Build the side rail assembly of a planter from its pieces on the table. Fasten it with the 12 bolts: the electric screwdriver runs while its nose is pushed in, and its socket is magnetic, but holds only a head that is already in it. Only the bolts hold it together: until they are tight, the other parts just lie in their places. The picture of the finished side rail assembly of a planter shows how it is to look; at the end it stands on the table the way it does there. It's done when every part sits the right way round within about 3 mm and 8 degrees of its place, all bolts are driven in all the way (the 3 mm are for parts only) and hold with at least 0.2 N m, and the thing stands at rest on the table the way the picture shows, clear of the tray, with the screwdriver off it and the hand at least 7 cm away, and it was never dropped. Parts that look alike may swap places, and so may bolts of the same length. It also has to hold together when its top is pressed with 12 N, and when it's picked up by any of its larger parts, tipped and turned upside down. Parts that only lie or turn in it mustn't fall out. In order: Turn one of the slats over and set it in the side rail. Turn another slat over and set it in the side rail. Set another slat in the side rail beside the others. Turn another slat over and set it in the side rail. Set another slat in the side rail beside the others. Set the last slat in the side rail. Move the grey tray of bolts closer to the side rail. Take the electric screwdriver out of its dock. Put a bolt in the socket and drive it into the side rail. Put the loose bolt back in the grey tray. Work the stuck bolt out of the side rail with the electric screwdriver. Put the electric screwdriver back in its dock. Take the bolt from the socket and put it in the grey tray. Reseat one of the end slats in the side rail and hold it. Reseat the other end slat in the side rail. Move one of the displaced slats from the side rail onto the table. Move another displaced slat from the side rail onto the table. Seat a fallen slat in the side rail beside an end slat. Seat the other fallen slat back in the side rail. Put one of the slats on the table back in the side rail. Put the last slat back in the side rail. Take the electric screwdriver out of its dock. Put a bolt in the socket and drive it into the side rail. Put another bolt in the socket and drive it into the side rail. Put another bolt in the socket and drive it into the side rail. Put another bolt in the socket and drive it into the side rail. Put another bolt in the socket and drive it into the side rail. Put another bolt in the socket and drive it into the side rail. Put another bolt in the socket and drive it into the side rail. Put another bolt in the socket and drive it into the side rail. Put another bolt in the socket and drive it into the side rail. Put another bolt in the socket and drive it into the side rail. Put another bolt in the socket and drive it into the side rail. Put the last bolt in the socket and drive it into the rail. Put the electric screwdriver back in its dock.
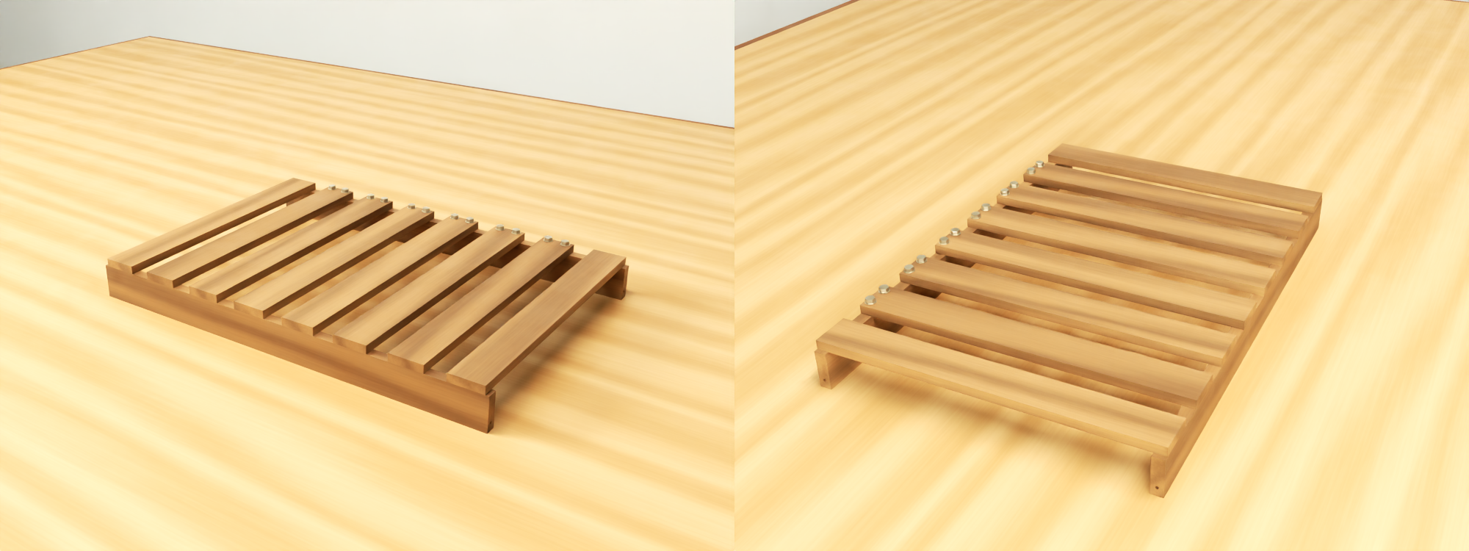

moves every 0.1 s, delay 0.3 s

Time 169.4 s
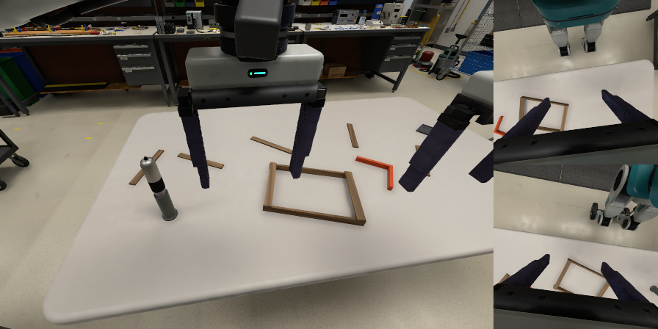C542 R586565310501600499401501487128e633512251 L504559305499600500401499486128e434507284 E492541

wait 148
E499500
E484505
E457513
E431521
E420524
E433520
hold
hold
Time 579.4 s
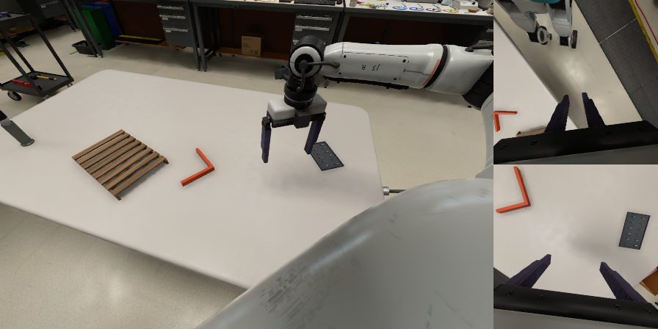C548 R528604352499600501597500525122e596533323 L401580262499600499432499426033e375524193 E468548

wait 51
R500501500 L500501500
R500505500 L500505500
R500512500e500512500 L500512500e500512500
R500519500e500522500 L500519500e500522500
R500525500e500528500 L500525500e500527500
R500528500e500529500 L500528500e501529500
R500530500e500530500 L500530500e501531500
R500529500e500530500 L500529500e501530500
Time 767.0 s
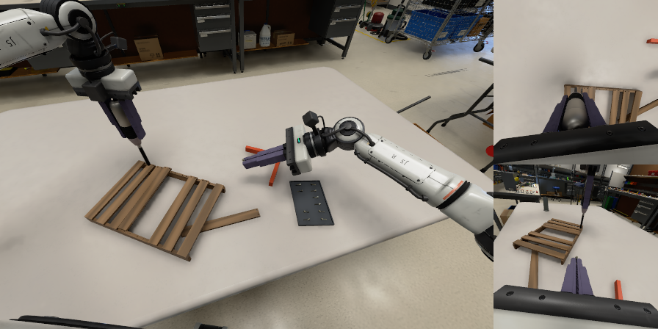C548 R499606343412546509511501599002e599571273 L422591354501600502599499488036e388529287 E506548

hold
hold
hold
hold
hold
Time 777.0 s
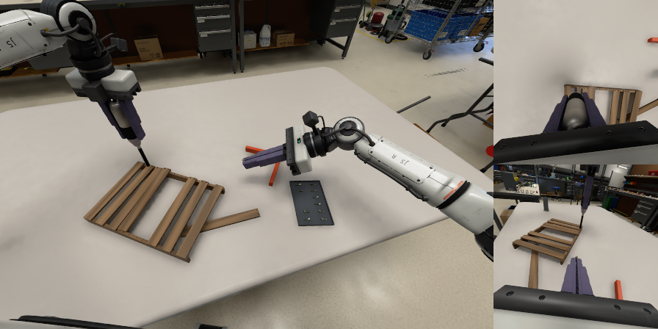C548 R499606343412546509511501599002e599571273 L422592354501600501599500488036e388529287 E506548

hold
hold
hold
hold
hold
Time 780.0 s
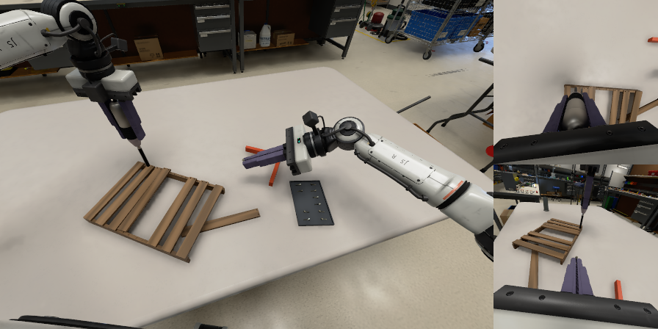C548 R499606343412546509511501599002e599571273 L422592354500600501599500488036e388529287 E506548

hold
hold
hold
hold
hold
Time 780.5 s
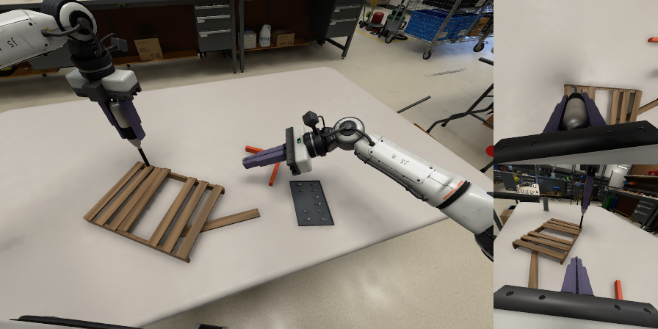C548 R499606343412546509511501599002e599571273 L422592354500600501599500488036e388529287 E506548

hold
hold
hold
hold
hold
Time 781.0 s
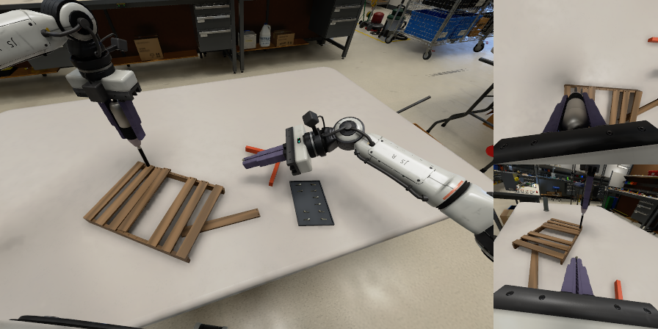C548 R499606343412546509511501599002e599571273 L422592354500600501599500488036e388529287 E506548

hold
hold
hold
hold
hold
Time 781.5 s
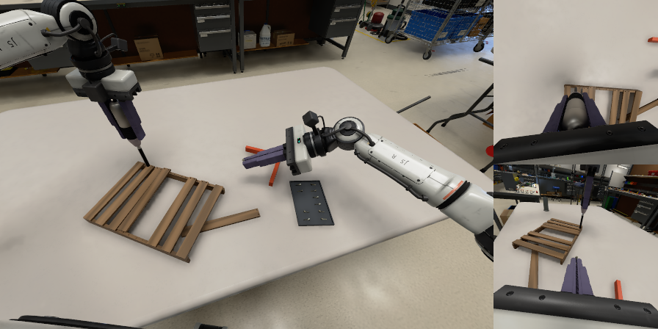C548 R499606343412546509511501599002e599571273 L422592354500600501599500488036e388529287 E506548

hold
hold
hold
hold
hold
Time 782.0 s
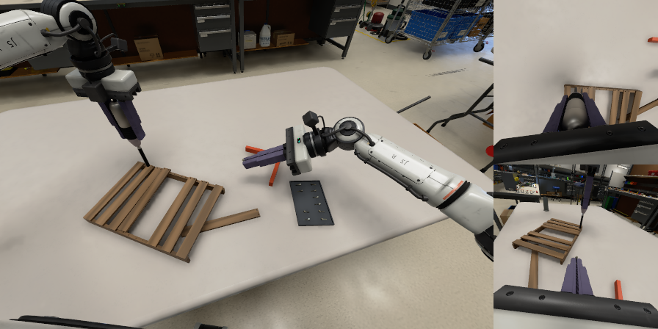C548 R499606343412546509511501599002e599571273 L422592354500600501599500488036e388529287 E506548

hold
hold
hold
hold
hold
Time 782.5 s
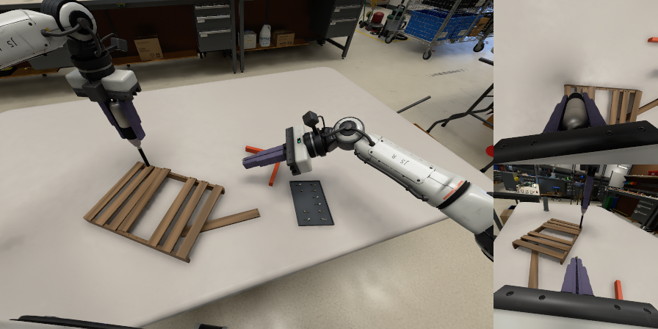C548 R499606343412546509511501599002e599571273 L422592354500600501599500488036e388529287 E506548

hold
hold
hold
hold
hold
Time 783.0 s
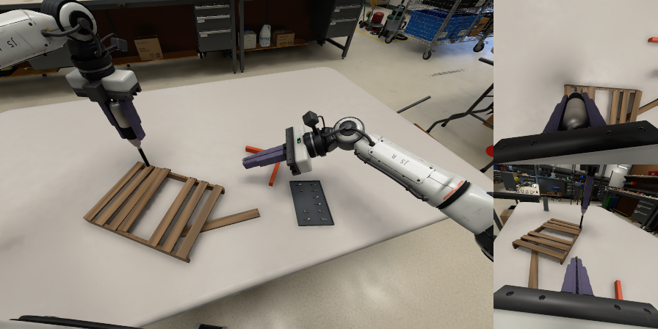C548 R499606343412546509511501599002e599571273 L422592354500600501599500488036e388529287 E506548

hold
hold
hold
hold
hold
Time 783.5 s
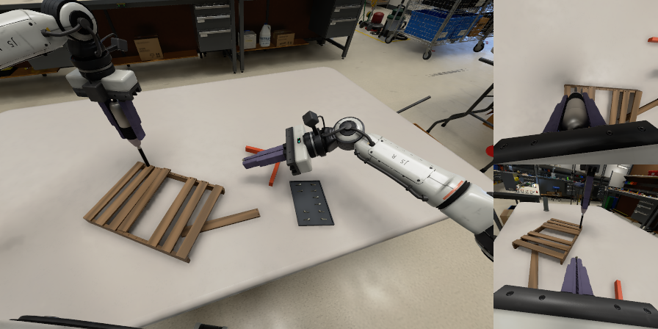C548 R499606343412546509511501599002e599571273 L422592354500600500599500488036e388529287 E506548

hold
hold
hold
hold
hold
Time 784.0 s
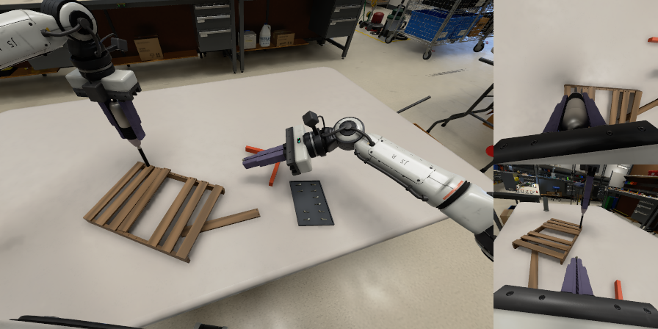C548 R499606343412546509511501599002e599571273 L422592354500600501599500488036e388529287 E506548

hold
hold
hold
hold
hold
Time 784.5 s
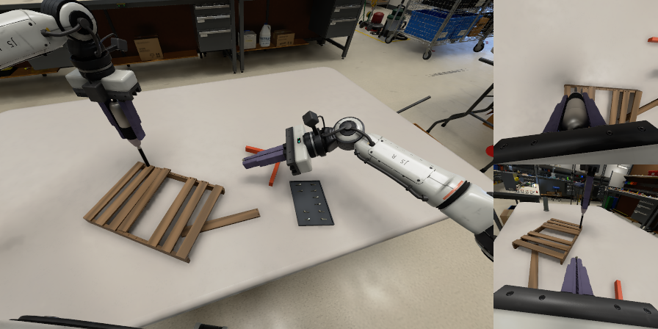C548 R499606343412546509511501599002e599571273 L422592354500600501599500488036e388529287 E506548

hold
hold
hold
hold
hold
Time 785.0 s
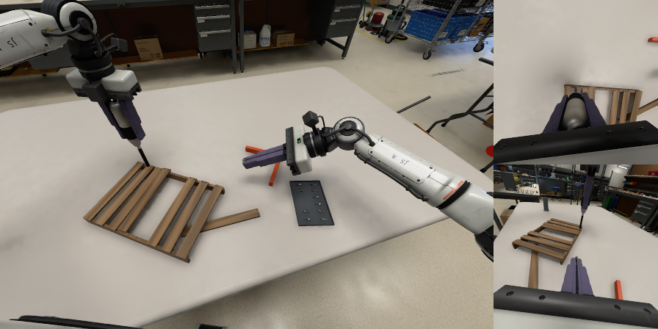C548 R499606343412546509511501599002e599571273 L422592354500600500599500488036e388529287 E506548

hold
hold
hold
hold
hold
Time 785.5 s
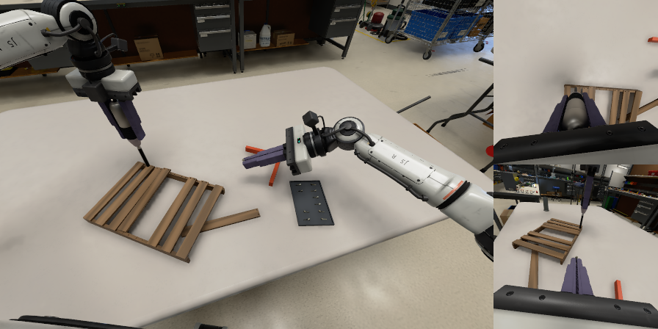C548 R499606343412546509511501599002e599571273 L422592354500600501599500488036e388529287 E506548

hold
hold
hold
hold
hold
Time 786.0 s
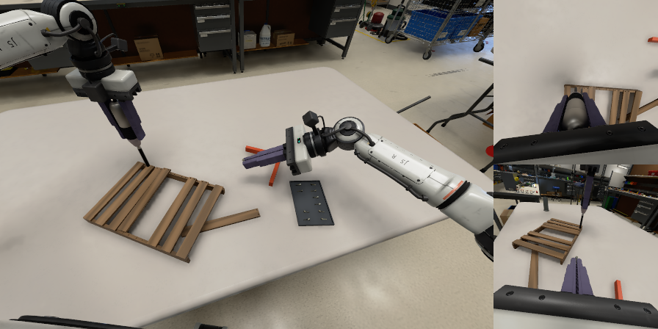C548 R499606343412546509511501599002e599571273 L422592354500600501599500488036e388529287 E506548

hold
hold
hold
hold
hold
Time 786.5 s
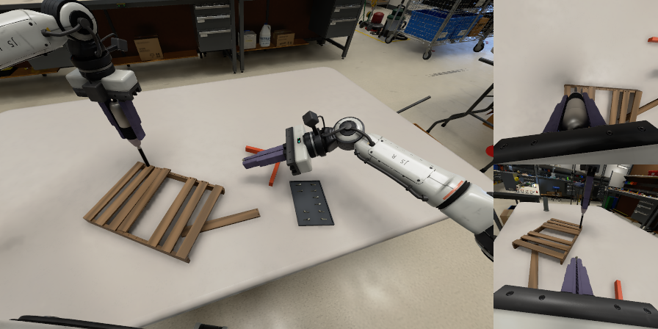C548 R499606343412546509511501599002e599571273 L422592354500600500599500488036e388529287 E506548

hold
hold
hold
hold
hold
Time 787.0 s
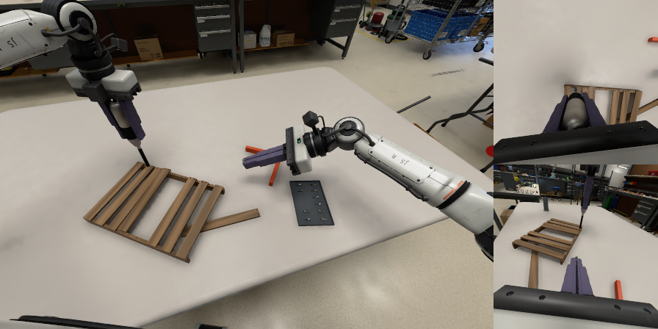C548 R499606343412546509511501599002e599571273 L422592354500600500599500488036e388529287 E506548

hold
hold
hold
hold
hold
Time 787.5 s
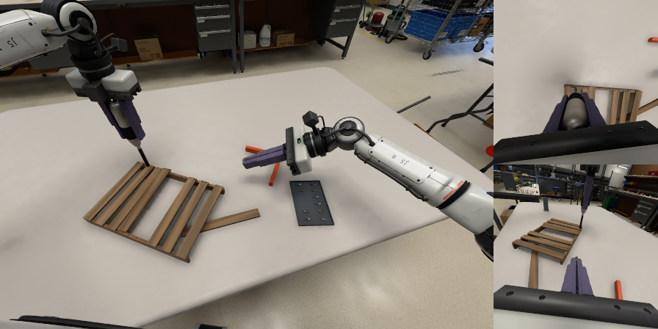C548 R499606343412546509511501599002e599571273 L422592354500600500599500488036e388529287 E506548

hold
hold
hold
hold
hold
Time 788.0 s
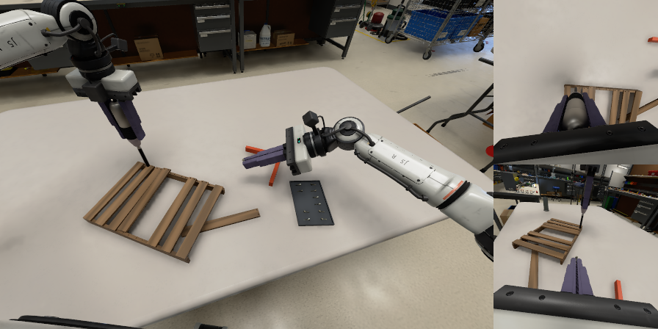C549 R501608342412546509510501599002e601573274 L423593353500600500599500489036e390531286 E506548

hold
hold
hold
hold
hold
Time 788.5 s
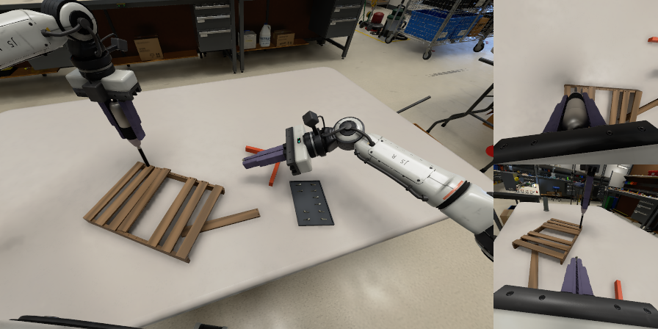C548 R499606343412546509511501599002e599571273 L422592354500600500599500488036e388529287 E506548

hold
hold
hold
hold
hold
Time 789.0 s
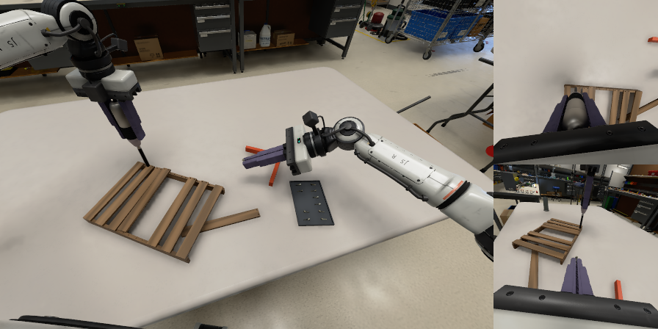C548 R499606343412546509511501599002e599571273 L422592354500600500599500488036e388529287 E506548

hold
hold
hold
hold
hold
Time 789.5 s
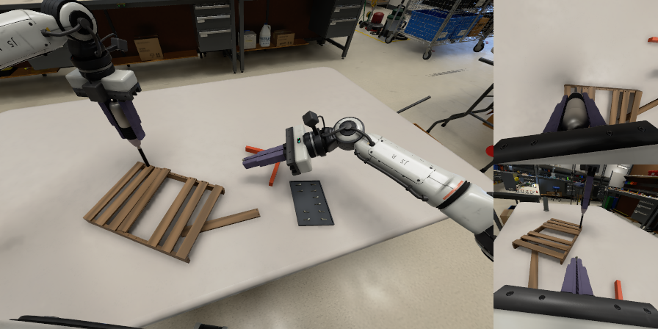C549 R501608342412546509510501599002e601573274 L423593353500600500599500489036e390531286 E506548

hold
hold
hold
hold
hold
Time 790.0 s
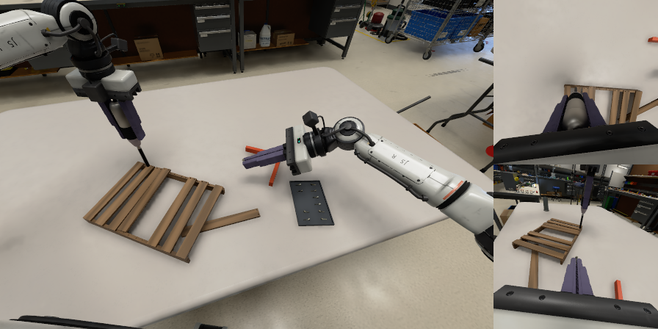C548 R499606343412546509511501599002e599571273 L422592354500600500599500488036e388529287 E506548

hold
hold
hold
hold
hold
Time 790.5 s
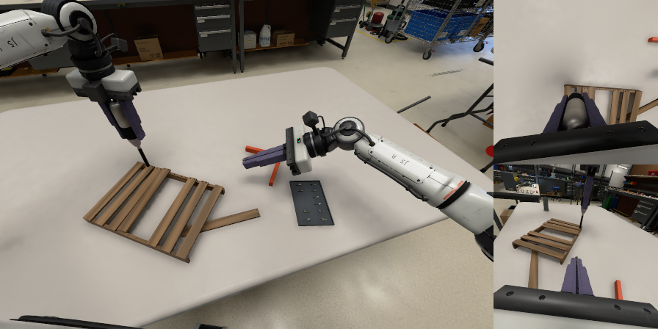C548 R499606343412546509511501599002e599571273 L422592354500600500599500488036e388529287 E506548

hold
hold
hold
hold
hold
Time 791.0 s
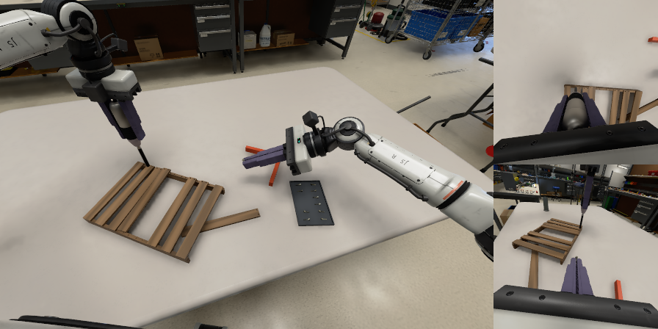C548 R499606343412546509511501599002e599571273 L422592354500600500599500488036e388529287 E506548

hold
hold
hold
hold
hold
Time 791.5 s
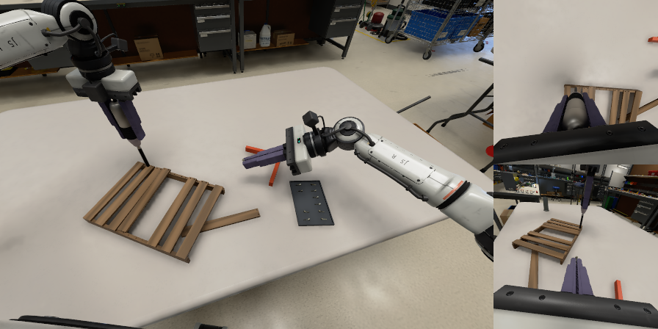C548 R499606343412546509511501599002e599571273 L422592354500600500599500488036e388529287 E506548

hold
hold
hold
hold
hold
